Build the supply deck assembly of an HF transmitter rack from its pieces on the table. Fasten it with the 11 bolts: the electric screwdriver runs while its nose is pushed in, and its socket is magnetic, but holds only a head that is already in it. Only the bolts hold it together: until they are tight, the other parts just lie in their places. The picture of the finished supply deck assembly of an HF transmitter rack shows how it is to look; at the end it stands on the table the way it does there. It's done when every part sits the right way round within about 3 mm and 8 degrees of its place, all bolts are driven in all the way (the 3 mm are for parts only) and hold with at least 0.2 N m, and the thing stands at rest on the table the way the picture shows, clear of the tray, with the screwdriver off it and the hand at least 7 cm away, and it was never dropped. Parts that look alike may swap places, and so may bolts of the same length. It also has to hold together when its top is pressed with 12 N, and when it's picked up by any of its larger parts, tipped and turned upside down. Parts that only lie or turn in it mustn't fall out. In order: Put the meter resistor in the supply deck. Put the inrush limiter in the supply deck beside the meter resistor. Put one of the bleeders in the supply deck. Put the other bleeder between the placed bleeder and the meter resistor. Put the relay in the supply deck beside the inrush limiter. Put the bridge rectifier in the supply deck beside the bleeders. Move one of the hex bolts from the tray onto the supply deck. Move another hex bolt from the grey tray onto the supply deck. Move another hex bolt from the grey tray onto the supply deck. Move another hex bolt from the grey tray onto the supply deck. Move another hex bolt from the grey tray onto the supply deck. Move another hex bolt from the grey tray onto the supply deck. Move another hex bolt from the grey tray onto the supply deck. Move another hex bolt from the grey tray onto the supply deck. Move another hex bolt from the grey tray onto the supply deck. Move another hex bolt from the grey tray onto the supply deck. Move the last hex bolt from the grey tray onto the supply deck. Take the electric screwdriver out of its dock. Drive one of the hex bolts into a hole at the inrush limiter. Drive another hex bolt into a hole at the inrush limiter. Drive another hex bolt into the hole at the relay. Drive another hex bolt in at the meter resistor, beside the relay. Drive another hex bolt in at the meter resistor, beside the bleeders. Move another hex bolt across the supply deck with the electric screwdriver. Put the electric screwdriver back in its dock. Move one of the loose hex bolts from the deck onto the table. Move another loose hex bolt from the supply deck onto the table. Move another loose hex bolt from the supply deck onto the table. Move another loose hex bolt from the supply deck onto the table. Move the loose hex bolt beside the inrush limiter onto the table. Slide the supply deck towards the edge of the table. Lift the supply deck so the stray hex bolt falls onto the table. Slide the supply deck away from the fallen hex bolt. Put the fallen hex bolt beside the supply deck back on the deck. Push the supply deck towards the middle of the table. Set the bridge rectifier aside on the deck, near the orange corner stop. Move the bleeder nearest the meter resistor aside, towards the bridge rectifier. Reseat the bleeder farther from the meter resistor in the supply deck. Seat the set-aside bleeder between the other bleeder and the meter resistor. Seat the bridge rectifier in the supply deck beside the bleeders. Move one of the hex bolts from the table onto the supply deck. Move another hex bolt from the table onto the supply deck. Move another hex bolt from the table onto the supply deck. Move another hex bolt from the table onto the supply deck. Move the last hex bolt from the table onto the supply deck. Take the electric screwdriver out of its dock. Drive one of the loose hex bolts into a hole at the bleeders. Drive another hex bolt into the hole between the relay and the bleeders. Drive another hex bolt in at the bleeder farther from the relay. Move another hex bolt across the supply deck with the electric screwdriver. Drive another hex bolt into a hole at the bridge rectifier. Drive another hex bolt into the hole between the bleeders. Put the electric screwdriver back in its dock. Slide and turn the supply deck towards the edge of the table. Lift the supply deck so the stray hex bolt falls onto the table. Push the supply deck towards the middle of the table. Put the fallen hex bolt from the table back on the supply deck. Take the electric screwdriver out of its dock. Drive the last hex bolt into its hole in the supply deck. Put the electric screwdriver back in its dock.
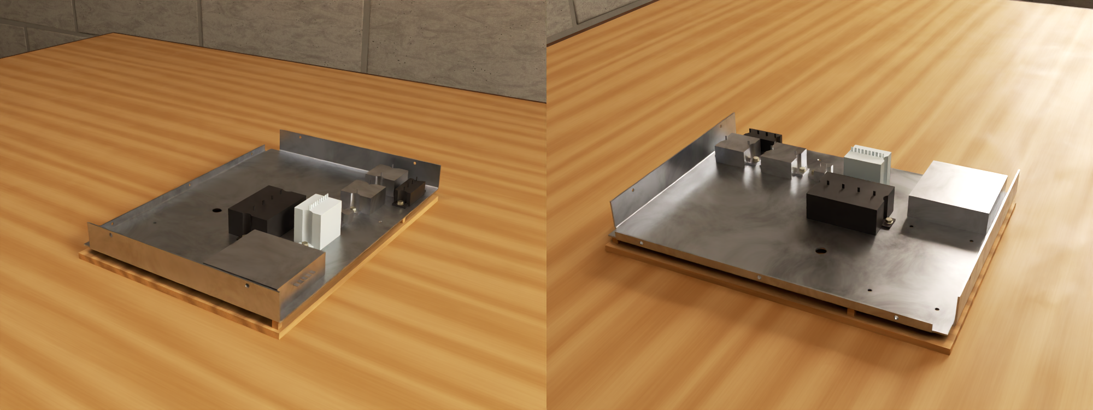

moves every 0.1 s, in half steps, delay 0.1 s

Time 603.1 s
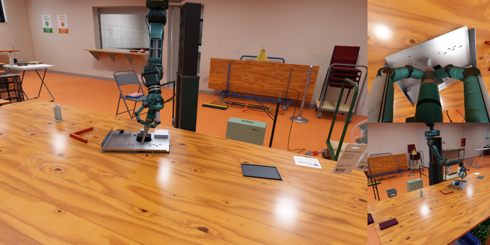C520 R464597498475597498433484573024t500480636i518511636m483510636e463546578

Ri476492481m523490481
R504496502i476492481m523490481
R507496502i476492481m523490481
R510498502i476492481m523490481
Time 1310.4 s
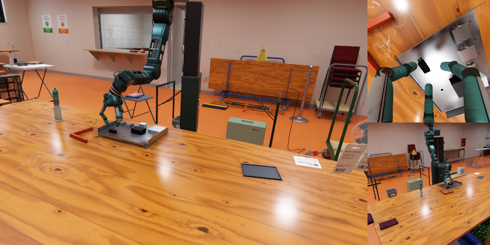C520 R414608536500600501599500510058t500463653i532519652m468519652e456548599

R501534502500504500500
R501524502
hold
hold
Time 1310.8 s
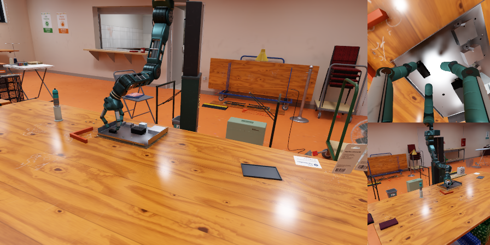C520 R414613536500600501600500509058t500463653i532519652m468519652e456548599

hold
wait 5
R498502501
R498506501
R498512501
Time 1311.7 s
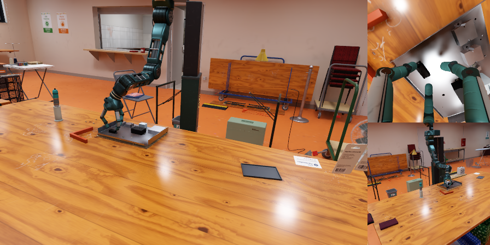C520 R414613536500600501600500509058t500463653i532519652m468519652e456548599

R498516501
R498518501
R500518500
R502514499
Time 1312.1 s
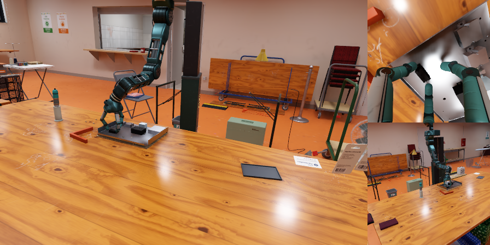C520 R414617537500600501600500509058t500463653i532519652m468519652e455548599

R500508500t500502500i499499500m501500500
R499502498500498500500
Rt500505499i494497499m506497499
R500500500500498500500t500508498i490494497m510494497
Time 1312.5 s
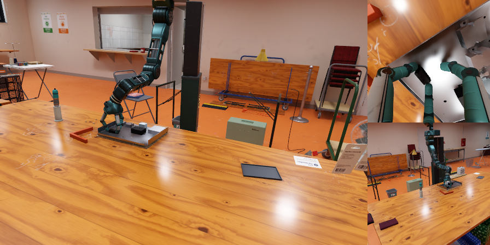C520 R414618536500600501600500509056t500465653i531518652m468518652e455548598

R501498502500496500500t500508498i489494497m511494497
R500498500t500507498
R498498501500498500500t500508498i495497499m509495498
R497498500500498500500m509495497
